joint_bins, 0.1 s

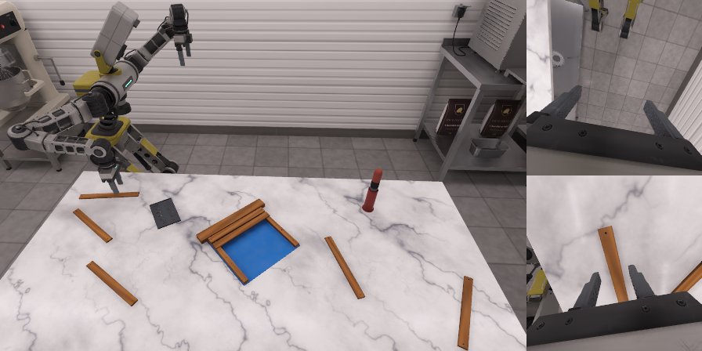R joints 91 129 -105 134 -101 80 0, 163 -454 55, 0 0 -100, 11 -99 0, 50. L joints 126 21 -82 78 121 -116 67, 394 83 418, 0 0 -100, 0 100 0, 110. Torso joints 331. Base. Camera 870 -1430 987, -5 76 -65, 100 6 -1

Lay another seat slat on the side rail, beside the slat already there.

127 128 124 127 125 124 128 106 128 128 128 128 128 128 128 255 128 128 128 128
